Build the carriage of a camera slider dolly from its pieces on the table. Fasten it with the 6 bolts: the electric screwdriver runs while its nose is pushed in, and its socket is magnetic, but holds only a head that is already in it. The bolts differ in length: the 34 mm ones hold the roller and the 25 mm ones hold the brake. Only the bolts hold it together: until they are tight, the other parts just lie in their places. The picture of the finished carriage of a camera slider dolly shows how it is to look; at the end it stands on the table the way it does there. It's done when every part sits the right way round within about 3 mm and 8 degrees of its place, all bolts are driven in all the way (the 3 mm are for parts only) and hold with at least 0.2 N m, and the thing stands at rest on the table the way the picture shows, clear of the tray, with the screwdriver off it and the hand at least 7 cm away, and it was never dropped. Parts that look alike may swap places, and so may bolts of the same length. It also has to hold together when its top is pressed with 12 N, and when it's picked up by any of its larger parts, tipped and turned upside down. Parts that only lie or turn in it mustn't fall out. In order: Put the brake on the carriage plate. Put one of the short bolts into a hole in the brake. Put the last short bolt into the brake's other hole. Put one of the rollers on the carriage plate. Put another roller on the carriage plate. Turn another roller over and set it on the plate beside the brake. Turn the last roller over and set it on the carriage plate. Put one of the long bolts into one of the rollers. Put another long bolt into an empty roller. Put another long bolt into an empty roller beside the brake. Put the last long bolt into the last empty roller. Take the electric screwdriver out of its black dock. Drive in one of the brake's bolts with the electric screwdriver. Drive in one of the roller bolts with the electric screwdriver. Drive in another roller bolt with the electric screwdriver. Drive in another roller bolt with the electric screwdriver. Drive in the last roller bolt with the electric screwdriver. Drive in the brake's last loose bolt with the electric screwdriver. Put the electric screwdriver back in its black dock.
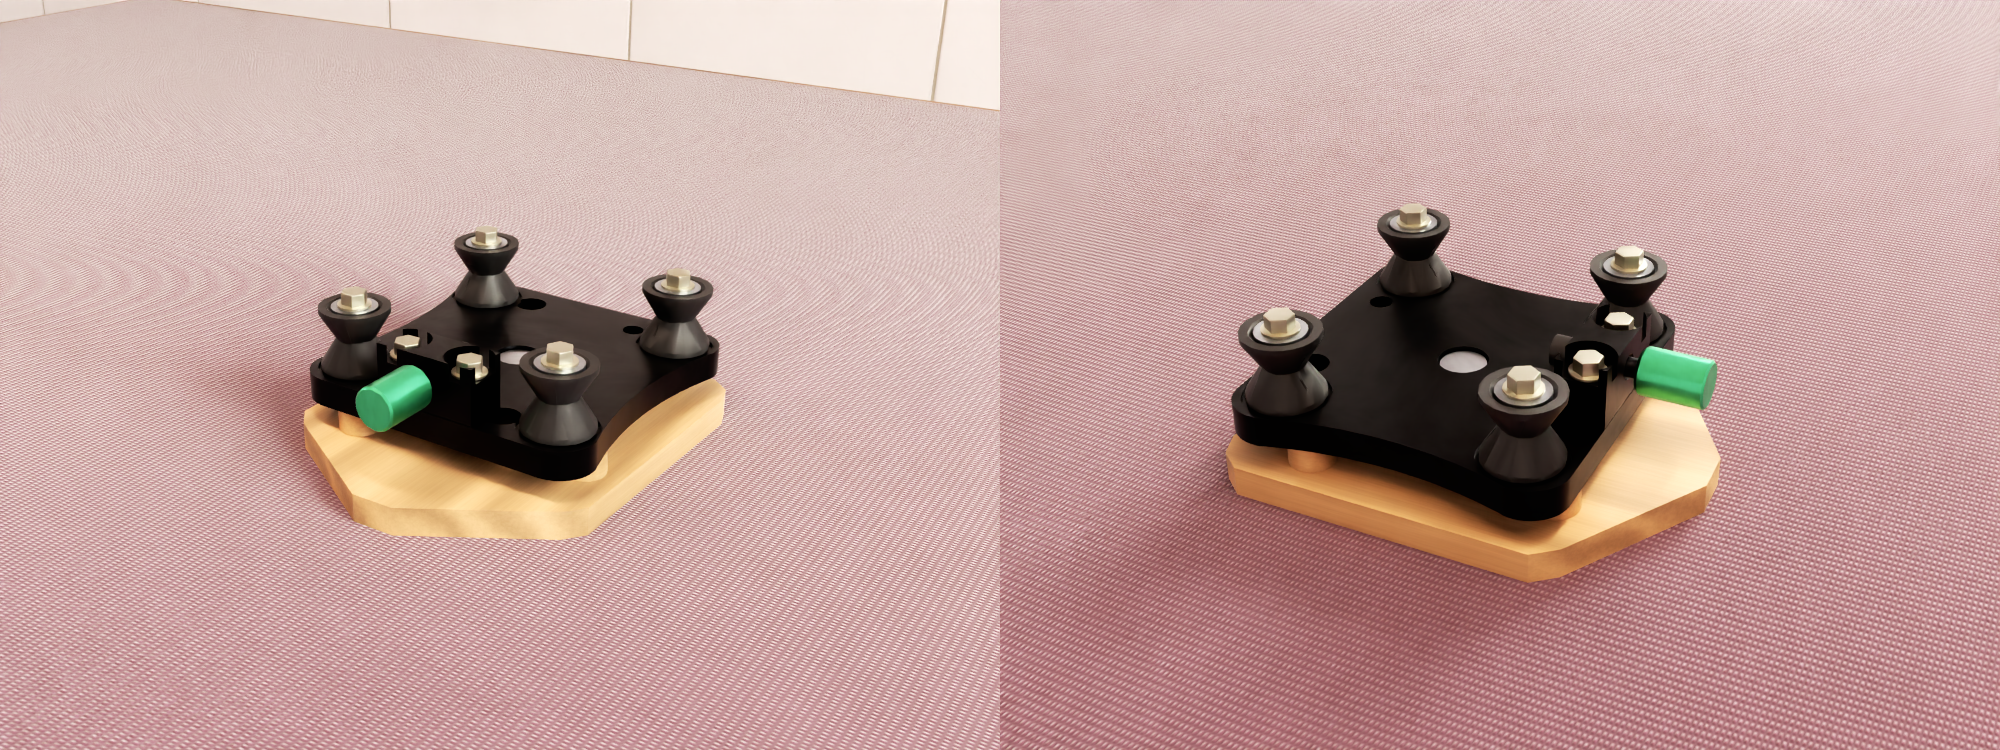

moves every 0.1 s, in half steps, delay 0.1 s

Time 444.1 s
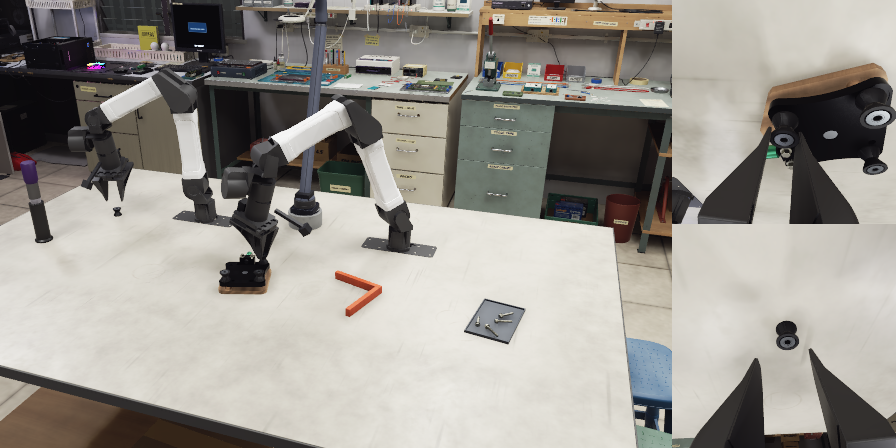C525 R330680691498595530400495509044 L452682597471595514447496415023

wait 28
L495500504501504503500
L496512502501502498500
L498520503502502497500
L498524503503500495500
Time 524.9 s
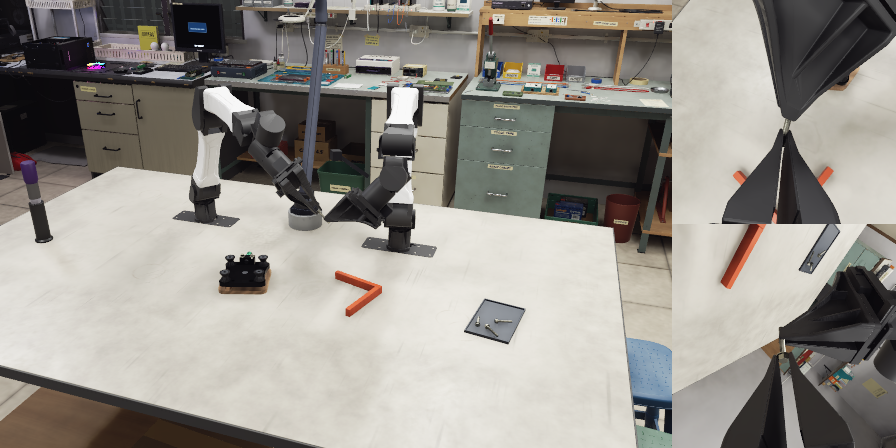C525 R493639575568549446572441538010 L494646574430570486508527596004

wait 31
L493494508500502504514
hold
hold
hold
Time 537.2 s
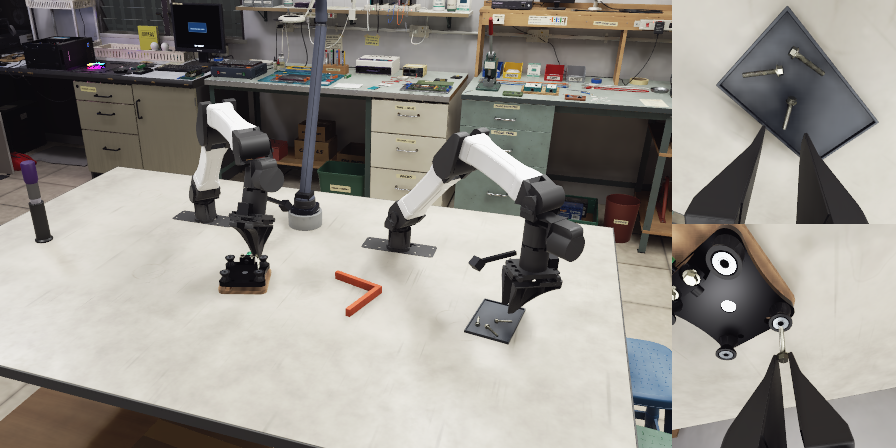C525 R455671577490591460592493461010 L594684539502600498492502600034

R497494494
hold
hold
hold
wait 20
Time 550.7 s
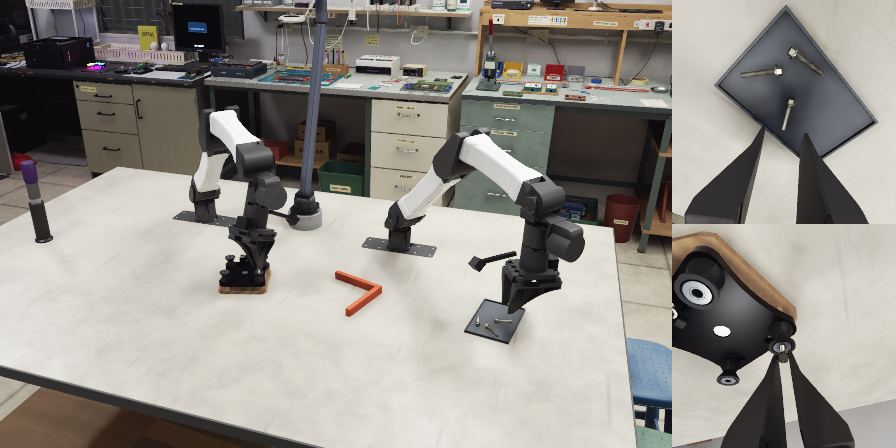C525 R455679576484592464585494447010 L594685539501600498492502600034

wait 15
R497468494
R496488495496502500500
R495514497503500502500
R496526500505500503500
R497528501
R497528501507500504500
hold
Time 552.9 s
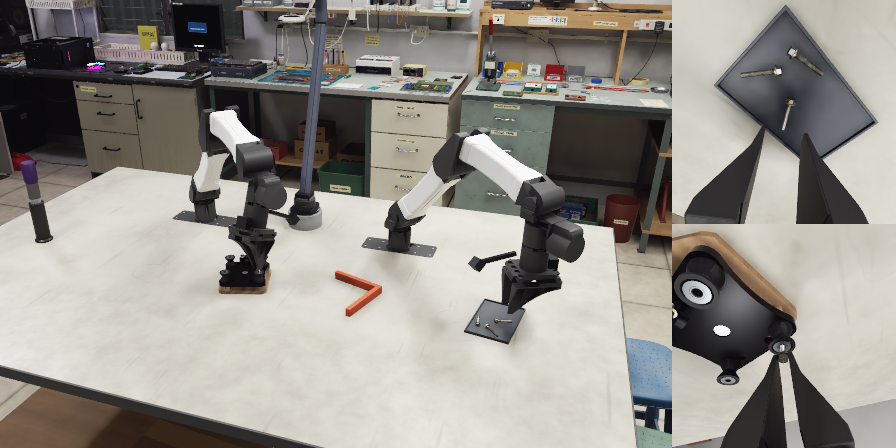C525 R455679576484592464585494447010 L594685539501600498492502600034

hold
hold
hold
hold
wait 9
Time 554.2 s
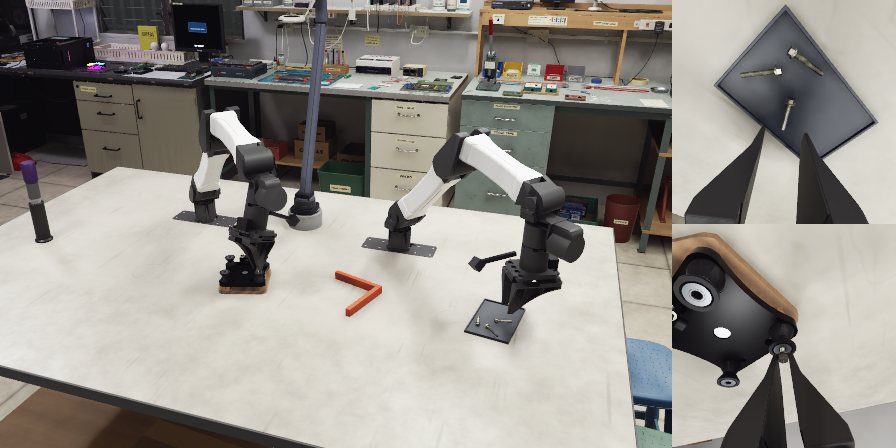C525 R455680576484592465585495447010 L594685539501600498492502600034

hold
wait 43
L504510500501502498494
L508496491494504494500
L510494487489506491494
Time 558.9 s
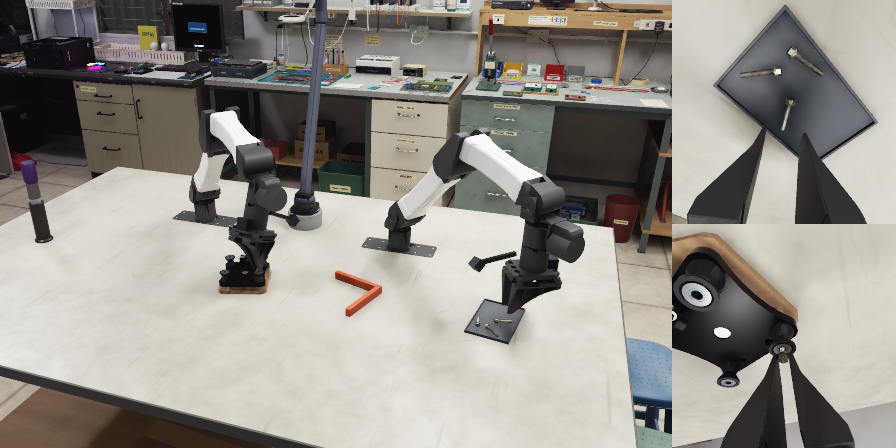C525 R455680576484592465585495447010 L594685539501600498492502600028

L515504490490504489500
L514526499493504491494
L509552508500504496500
L506560510504502498497
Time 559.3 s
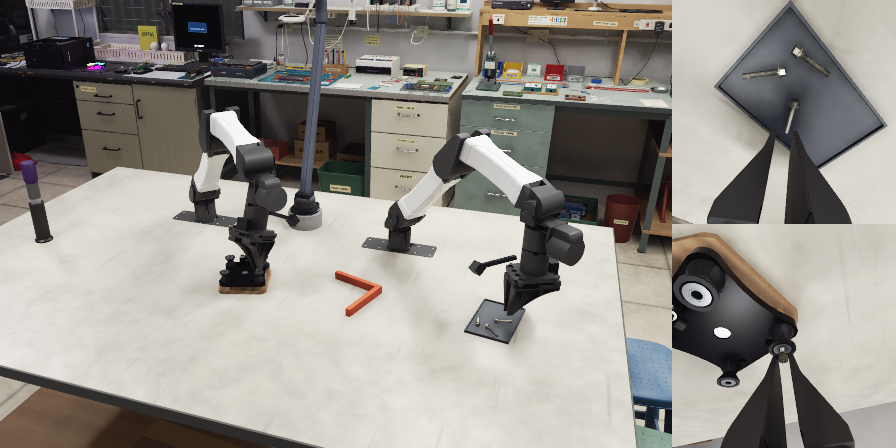C525 R455680576484592465585495447010 L595687539502600497493503600016

L504556509504502498500
L505546508504502498500
L505538508
L506530506503502499500
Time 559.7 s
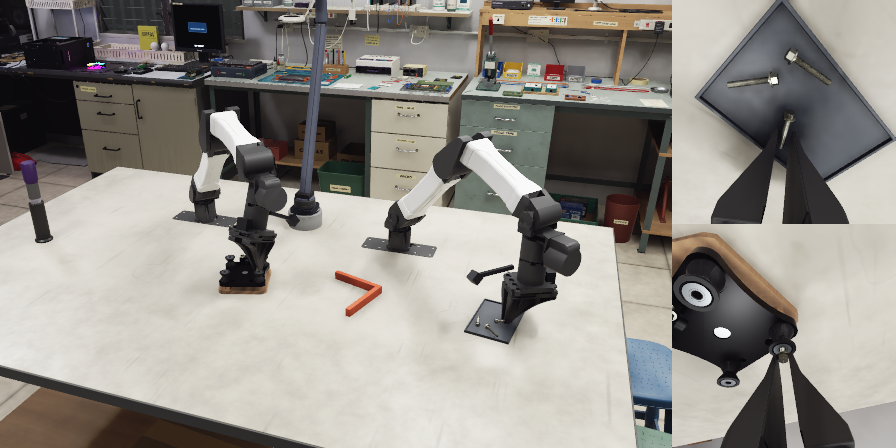C525 R455680576484592465585495447010 L594693540502600498493502600013

hold
L506528506504502500496
hold
L503528506504502500497
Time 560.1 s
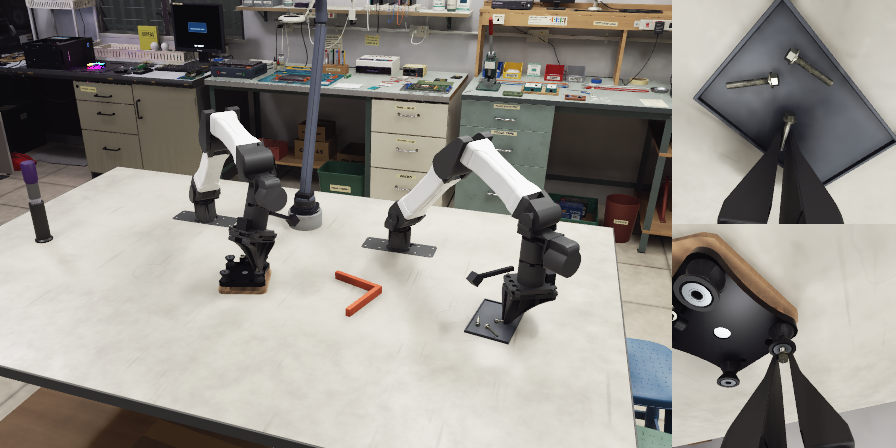C525 R455680576484592465585495447010 L595694540502600498493502600007

hold
hold
hold
L503528506504502500497
hold
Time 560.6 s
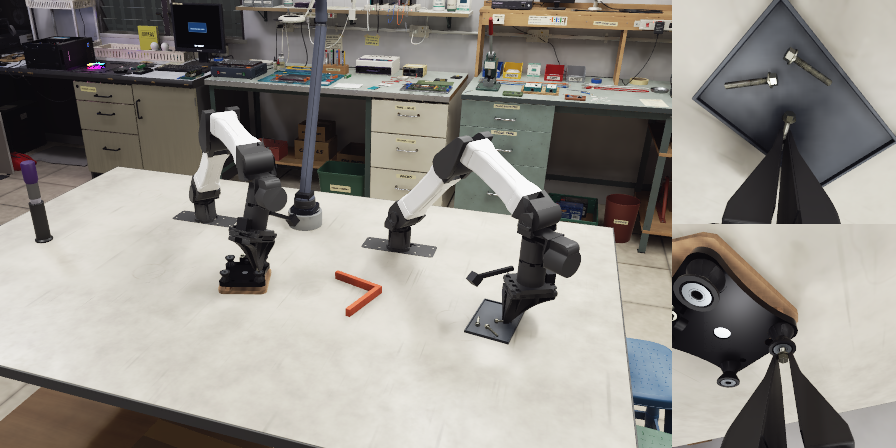C525 R455680576484592465585495447010 L595694540502600498493502600004

hold
L503528506504502500504
hold
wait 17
R498520499503500502508
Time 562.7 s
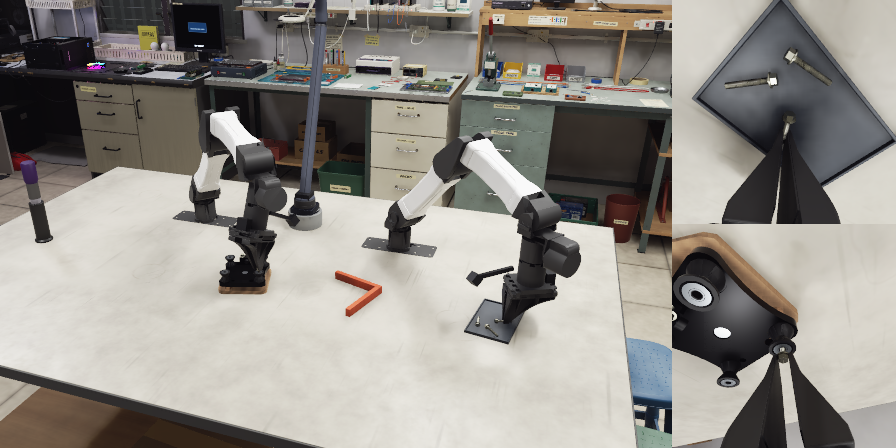C525 R455680576484592465585495447010 L595694540502600498493502600004

hold
hold
hold
R498518499 L503524506
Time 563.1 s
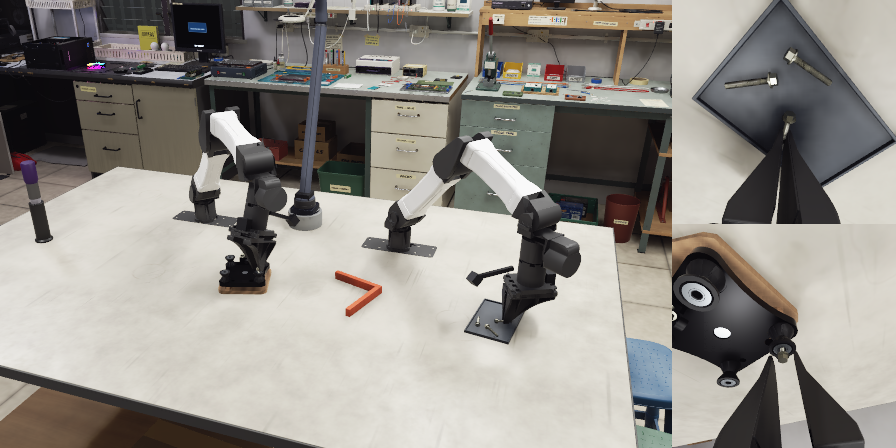C525 R455680576484592465585495447018 L595694540502600498493502600004

R499494497498500499500 L501494503500500500500
R501466494493500496500 L494462499496500500500
R507450492489498491500 L484442491492498502500
R518438490486496485500 L471426483489498507500
R540428496485486475500 L448418478486498512500
R563416503484476465505 L425412474481498517500
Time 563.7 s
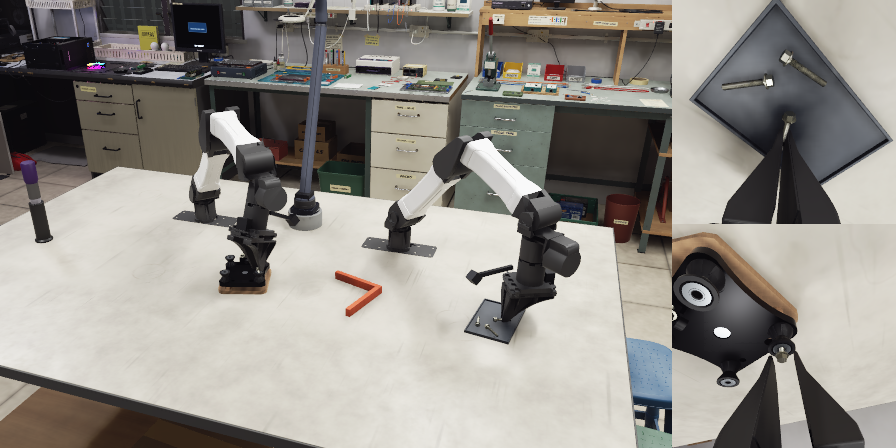C525 R455679576485592465585494447018 L593692540500600499493501600004

R588404505479464453500 L395416469479502520500
R603398510479454446500 L370422465479506525500
R615390517477444440500 L346436474482510531500
R623382519472438437500 L331448484486512536500
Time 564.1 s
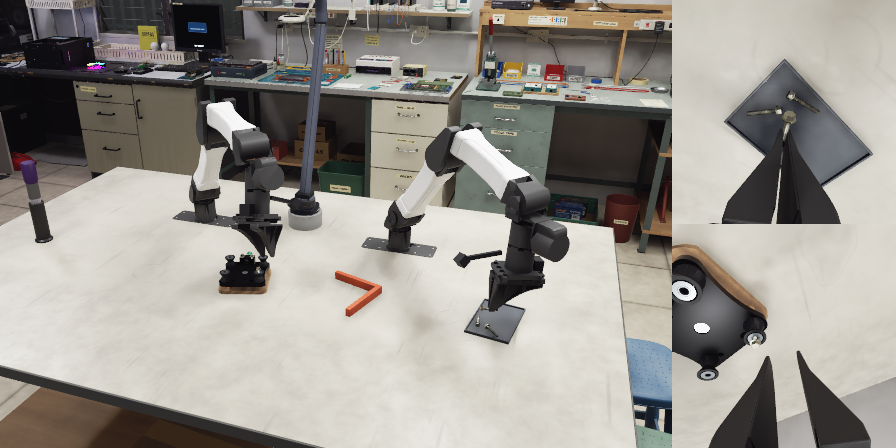C525 R464669576505590458587476458023 L582683536494599490496510599004

R620374524469436438500 L325452497489512538500
R613370529465438442500 L326450507488512540500
R599378528465446449500 L334444514488510540500
R585396525467454457500 L343440519488510540500
